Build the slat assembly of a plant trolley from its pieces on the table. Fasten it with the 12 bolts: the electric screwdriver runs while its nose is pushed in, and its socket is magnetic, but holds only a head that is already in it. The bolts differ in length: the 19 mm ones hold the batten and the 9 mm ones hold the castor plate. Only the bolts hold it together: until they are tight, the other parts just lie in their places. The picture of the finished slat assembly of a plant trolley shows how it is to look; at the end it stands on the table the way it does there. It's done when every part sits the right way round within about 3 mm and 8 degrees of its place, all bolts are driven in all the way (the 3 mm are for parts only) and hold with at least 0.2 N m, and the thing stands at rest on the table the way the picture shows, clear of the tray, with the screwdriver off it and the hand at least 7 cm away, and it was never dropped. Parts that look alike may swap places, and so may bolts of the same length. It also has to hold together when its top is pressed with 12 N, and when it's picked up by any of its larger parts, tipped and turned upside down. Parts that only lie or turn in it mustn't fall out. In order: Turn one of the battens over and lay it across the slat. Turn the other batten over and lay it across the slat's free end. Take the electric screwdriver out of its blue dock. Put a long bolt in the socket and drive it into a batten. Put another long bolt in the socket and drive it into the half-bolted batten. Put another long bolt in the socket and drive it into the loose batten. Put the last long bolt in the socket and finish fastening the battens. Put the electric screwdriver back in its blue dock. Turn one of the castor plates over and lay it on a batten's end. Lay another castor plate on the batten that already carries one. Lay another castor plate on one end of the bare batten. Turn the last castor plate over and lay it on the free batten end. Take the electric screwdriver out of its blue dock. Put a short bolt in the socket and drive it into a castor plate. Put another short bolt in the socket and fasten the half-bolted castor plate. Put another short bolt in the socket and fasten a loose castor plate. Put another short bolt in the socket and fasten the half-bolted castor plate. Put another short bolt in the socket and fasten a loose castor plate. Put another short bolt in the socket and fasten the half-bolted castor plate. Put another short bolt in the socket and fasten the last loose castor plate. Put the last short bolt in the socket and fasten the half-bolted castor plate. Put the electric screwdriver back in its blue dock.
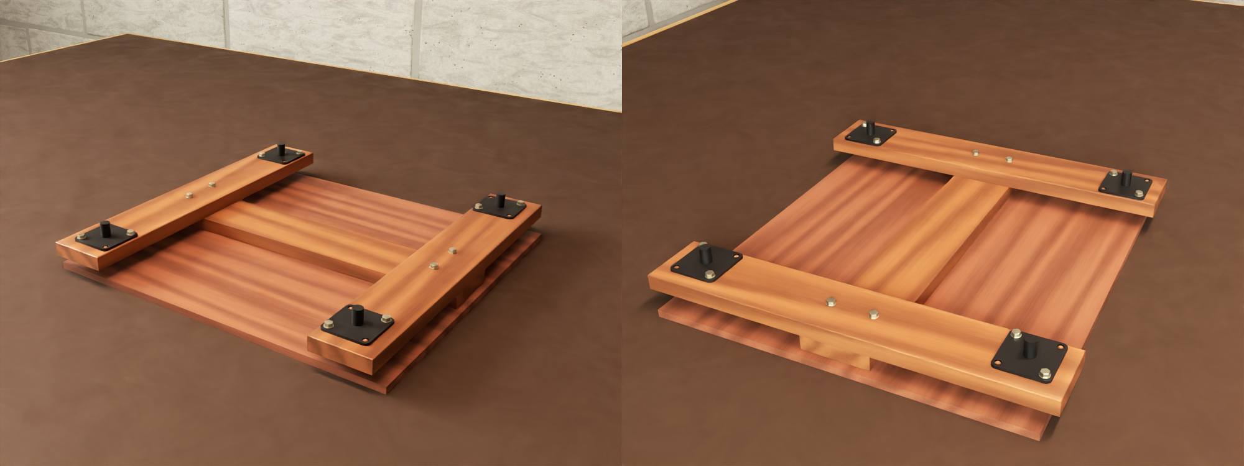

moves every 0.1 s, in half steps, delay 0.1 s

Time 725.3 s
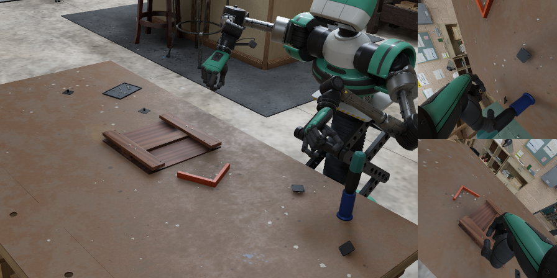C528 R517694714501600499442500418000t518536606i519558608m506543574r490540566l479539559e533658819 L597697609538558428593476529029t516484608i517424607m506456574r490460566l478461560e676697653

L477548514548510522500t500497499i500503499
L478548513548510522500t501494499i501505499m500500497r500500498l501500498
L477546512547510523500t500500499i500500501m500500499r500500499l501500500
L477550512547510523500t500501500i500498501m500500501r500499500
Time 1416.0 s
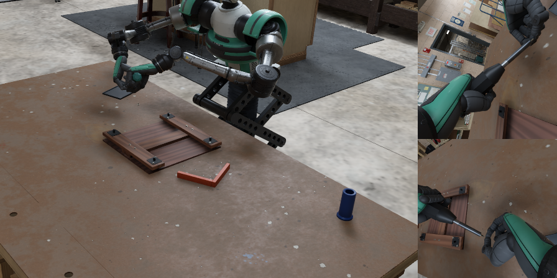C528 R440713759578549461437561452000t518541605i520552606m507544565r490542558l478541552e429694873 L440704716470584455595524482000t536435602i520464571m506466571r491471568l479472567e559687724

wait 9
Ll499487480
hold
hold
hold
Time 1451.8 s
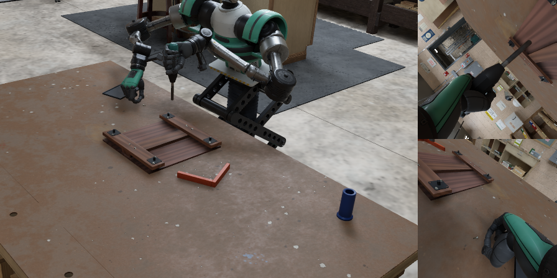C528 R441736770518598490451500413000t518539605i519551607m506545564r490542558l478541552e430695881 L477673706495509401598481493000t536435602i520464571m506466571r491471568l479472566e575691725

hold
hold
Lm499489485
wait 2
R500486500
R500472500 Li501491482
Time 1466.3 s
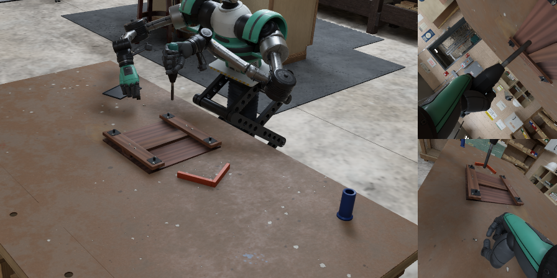C528 R442730767522597505516501401000t518536606i518558608m507543574r490541566l479539559e429692872 L477673706495509401598481493000t536435602i520464571m505466571r491471568l479472567e575691725

R531512507500506500500
R527518505 Lr499489484
R517522503500502500500
R506526501500502500500
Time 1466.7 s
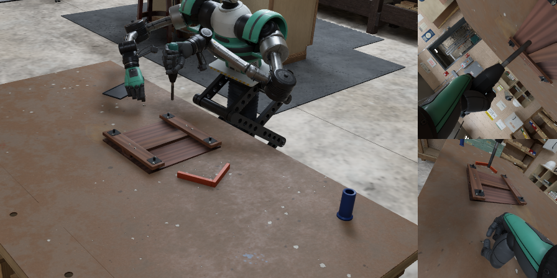C528 R447732768522597504513501401000t518536606i518558608m507543574r490541566l479539559e429694874 L477673706495509401598481493000t536435602i520464571m505466571r491471568l479472567e575691725

R500526500
R500522500
R502518501
R503516499
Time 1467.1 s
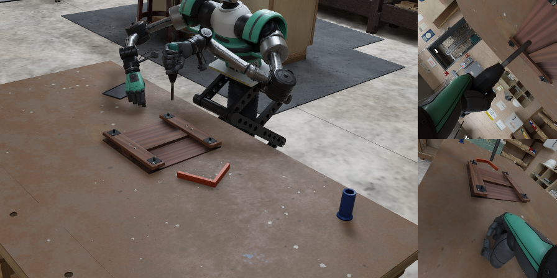C528 R448737768522597504512501401000t518536606i518558608m507543574r490541566l479539559e430696874 L477673706495509401598481493000t536435602i520464571m505466571r491471568l479472567e575691725

R503514499
hold
hold
Ll499487480
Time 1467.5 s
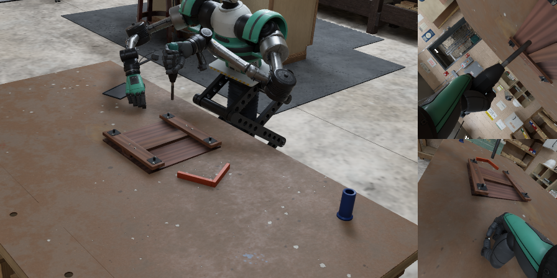C528 R448739768522597504512501401000t518536606i518558608m507543574r490541566l479539559e430697874 L477673706495509401598481493000t536435602i520464571m505466571r491471568l479472567e575691725

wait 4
Lr498489483l498488480
Ri500500501
hold
R501498503
R501496503t499499501
hold
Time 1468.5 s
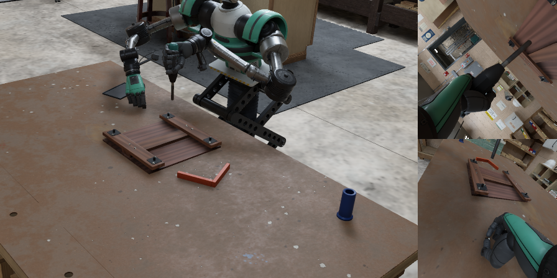C528 R448739768522597504512501401000t518536606i518558608m507543574r490541566l479539559e430697874 L477673706495509401598481493000t536435602i520464571m505466571r491471568l479472566e575691725

R501498503t499500500
R501500503t501500500
R501504503t501500500
R502506501
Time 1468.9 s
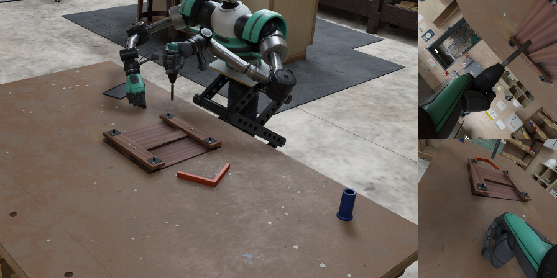C528 R448739768522597504512501401000t517536607i518558609m507543574r490541566l479539559e430697874 L477673706495509401598481493000t536435602i520464571m505466571r491471568l479472566e575691725

R501508503i500500499
hold
hold
Rt499500500i500499500
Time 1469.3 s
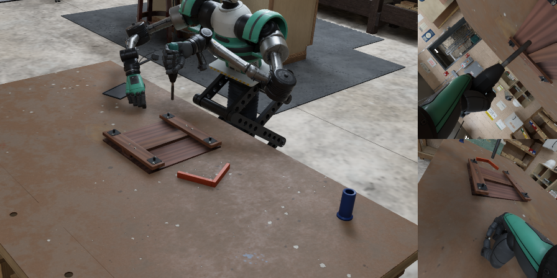C528 R448739768522597504512501401000t518536606i519558608m507543574r490541566l479539559e430697875 L477673706495509401598482493000t536435602i520464571m505466571r491471568l479472566e575691725

R502506501t500502499i500497499m500500498r500500498l500500498 Lt498495498
Rt500503499m500500497r500500497
Rm500500497l500500497
R501504503i500498500m500500497r500500497 Lr499489483
Rm500500497r500500497l501500498
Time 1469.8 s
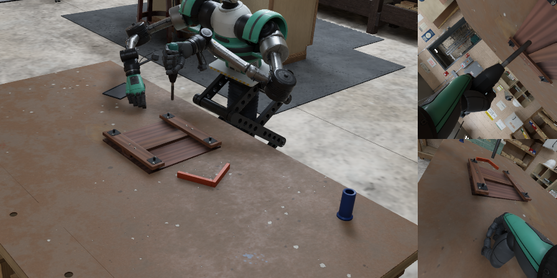C528 R448740768522597504512501401000t518538605i519556606m507544572r490541563l479539557e430697874 L477673706495509401598481493000t536435603i520464571m505466571r491471568l479472566e575691725

Rt500501500i500498500m500500497l500501498
Rm500500497r500500497l500501498 Lt498495496
Rt500502500m500500497l500501498
Rm500500497r499501498l500501498
